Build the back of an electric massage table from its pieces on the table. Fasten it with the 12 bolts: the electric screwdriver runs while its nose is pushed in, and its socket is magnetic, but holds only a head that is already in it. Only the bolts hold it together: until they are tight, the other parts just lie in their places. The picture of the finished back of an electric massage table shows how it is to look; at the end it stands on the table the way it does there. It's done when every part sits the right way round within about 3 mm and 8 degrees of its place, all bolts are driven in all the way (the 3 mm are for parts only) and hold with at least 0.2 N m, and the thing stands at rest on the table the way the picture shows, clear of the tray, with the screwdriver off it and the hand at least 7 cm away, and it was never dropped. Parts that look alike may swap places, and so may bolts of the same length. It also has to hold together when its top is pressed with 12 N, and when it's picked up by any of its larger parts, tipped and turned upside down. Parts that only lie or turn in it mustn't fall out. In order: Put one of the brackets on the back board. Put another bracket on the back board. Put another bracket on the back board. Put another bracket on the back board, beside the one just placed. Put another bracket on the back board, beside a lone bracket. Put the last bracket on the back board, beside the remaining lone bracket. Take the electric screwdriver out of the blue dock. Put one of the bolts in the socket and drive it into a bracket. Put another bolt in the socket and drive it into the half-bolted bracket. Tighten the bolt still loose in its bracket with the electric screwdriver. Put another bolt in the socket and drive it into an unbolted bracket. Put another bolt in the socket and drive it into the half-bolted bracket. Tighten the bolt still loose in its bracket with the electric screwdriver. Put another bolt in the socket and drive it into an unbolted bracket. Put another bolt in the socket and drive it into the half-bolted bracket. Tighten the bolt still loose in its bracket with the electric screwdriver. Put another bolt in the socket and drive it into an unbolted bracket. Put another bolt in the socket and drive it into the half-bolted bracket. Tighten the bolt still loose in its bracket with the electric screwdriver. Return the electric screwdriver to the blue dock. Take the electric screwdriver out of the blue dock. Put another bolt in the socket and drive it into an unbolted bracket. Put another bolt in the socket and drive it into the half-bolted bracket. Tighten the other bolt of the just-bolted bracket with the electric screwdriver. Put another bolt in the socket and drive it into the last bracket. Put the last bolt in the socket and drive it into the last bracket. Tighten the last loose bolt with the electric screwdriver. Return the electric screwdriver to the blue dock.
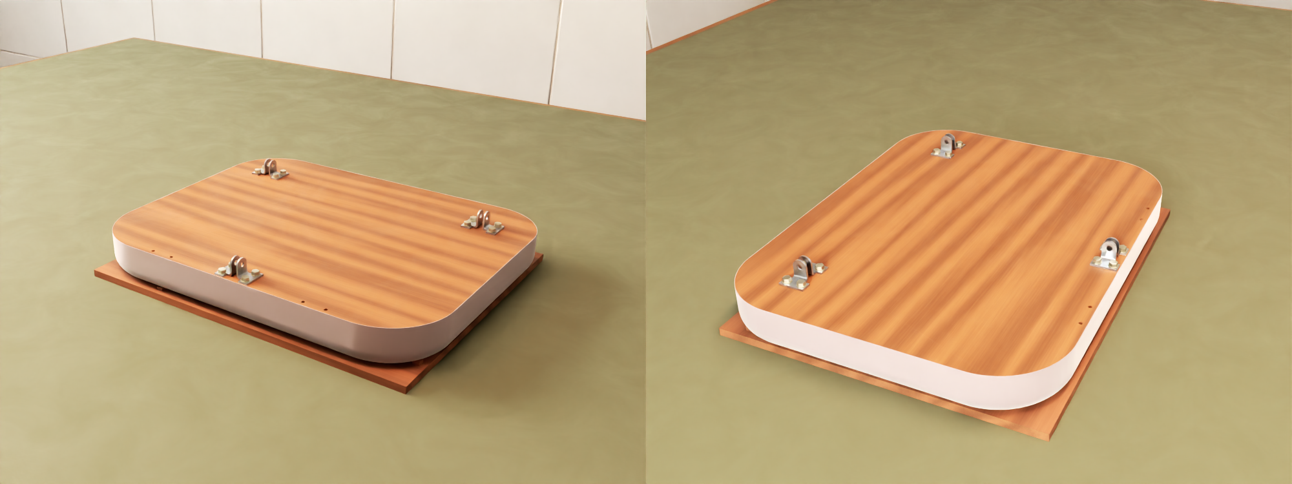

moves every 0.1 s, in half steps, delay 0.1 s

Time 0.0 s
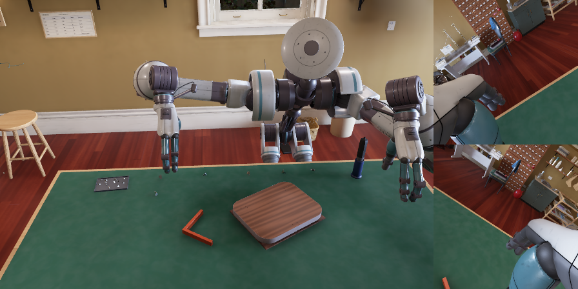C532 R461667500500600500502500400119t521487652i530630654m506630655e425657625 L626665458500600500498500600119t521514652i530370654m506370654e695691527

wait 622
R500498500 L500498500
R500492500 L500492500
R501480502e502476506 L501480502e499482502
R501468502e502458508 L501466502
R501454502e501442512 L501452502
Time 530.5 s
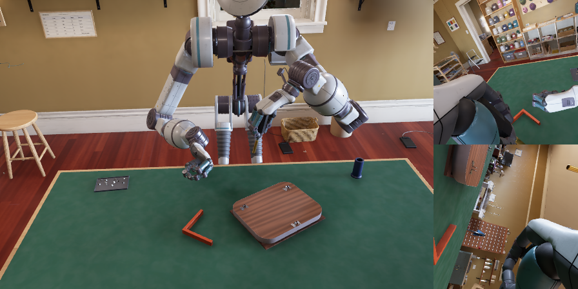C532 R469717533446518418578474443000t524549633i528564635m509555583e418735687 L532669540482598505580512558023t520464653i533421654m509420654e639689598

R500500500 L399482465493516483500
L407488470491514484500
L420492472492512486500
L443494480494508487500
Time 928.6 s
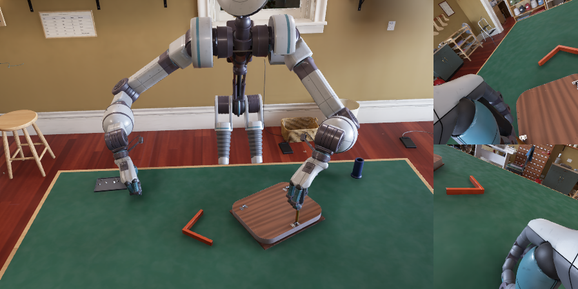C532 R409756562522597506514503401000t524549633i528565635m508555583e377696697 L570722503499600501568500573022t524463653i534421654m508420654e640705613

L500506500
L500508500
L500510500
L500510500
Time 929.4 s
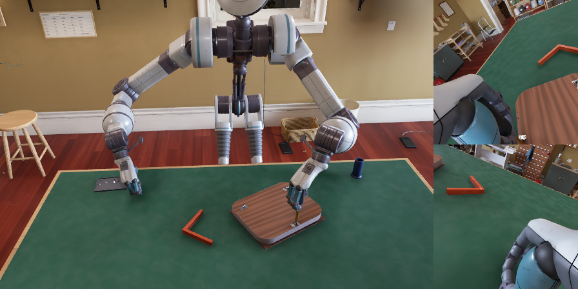C532 R409756562522597505514502401000t524549633i528565635m508555583e377696697 L570723503499600501568500573022t524463653i534421654m508420654e640706613

L501508502
L499508502
L496506501
L498506499500500500500
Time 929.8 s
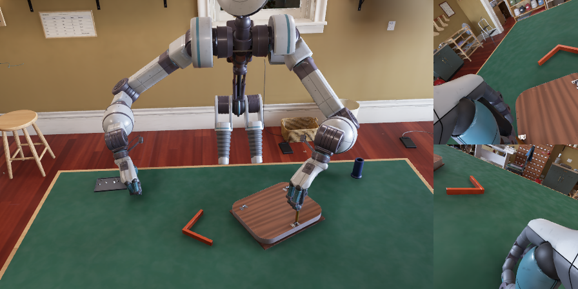C532 R409756562522597505514502401000t524549633i528565635m508555583e377696697 L570723503499600501568500573022t524463653i534421654m508420654e640706614

L499506496
hold
L501506498
hold
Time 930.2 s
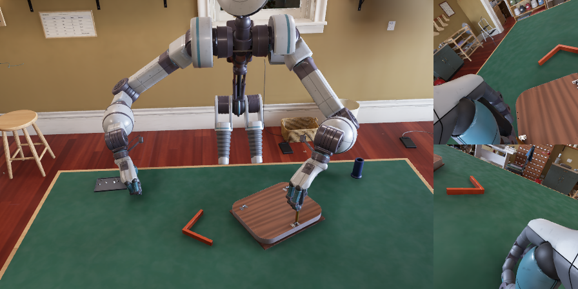C532 R409756562522597505514502401000t524549633i528565635m508555583e377696697 L570723503499600501568500573022t524463653i534421654m508420654e640706613

L504506499
L502506501
hold
L499506502
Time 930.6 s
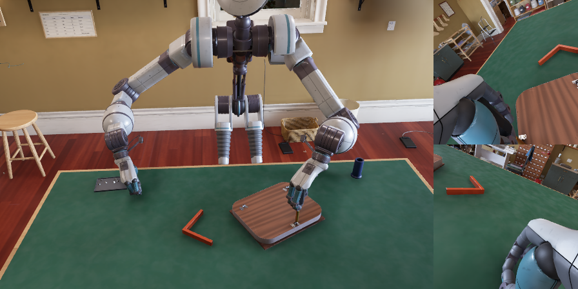C532 R409756562522597505514502401000t524549633i528565635m508555583e377696697 L570723503499600501568501573022t524463653i534421654m508420654e640706613

hold
L500506500
L499504498
L499502498
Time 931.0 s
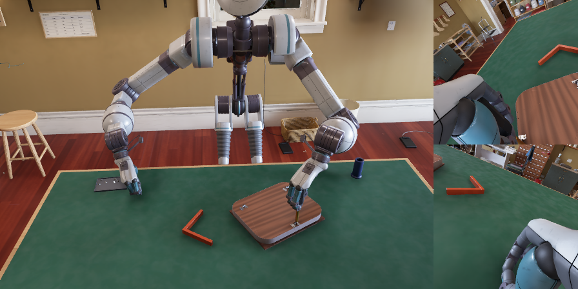C532 R409756562522597505514502401000t524549633i528565635m508555583e377696697 L570723503499600500568501573022t524463653i534421654m508420654e640706614

L500496500
L500490500
L500480500
L500470500
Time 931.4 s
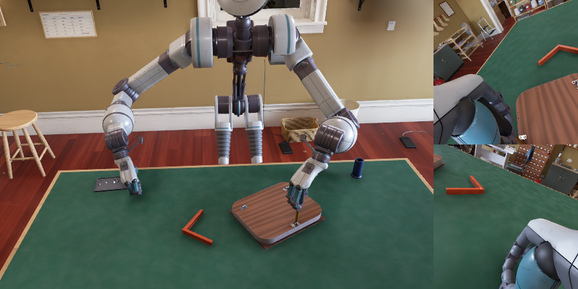C532 R409757562522597506514503401000t524549633i528565635m508555583e377696697 L570722503499600501568500573022t524463653i534421654m508420654e640705613

L500468500
L501476502
L500480500
L500486500
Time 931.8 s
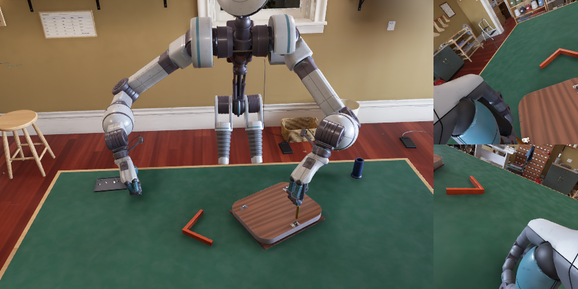C532 R409756562522597506514502401000t524549633i528565635m508555583e377696697 L570716503499600501568500573022t524463653i534421654m508420654e641704611

L500492500
hold
hold
hold
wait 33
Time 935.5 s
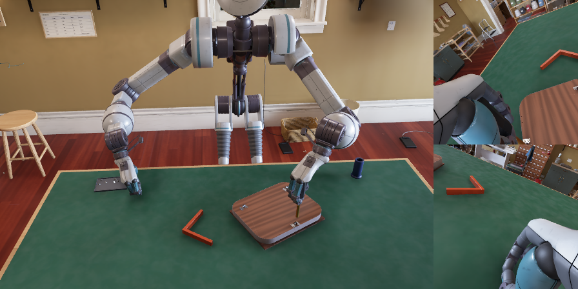C532 R409756562522597506514503401000t524549633i528565635m508555583e377696697 L570716503499600501568500573022t524463653i534421654m508420654e641703611

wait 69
R504494499499498502500
R510484497496496507500
R521468492489492513500 L498488501
R530456490485490521500 L498476501
R541440485482486524500 L494452502500502500500
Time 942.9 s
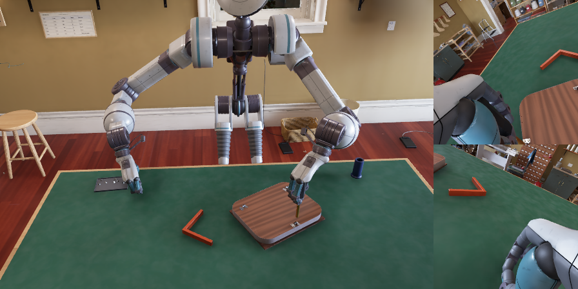C532 R411753561518598503516500401000t524549633i528565635m508555583e376695697 L570715503499600501568500573022t524463653i534421654m508420654e641703611

R549430482480484526500 L489436505500504500500
R553422481477484529500 L479416506500506500500
R553422481477484529500 L469408508500508500500
R553424481477484529500 L458402512500508500500
